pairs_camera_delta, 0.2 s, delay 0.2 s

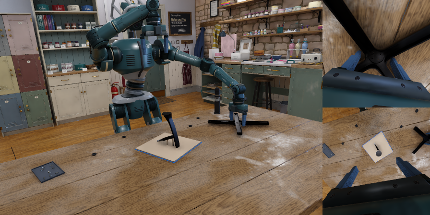R -27 -272 1087, 6 96 27, 86 -19 47, 110. L 475 91 1391, 5 96 27, 51 21 -83, 84. Base. Camera 515, -6 -96 -27

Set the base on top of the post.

L: position x=+1 y=+0 z=+1 rotation rx=-0.2 ry=+0.1 rz=-0.1 grip=-43 | base forward=+0 left=+0 turn_left=+0.0
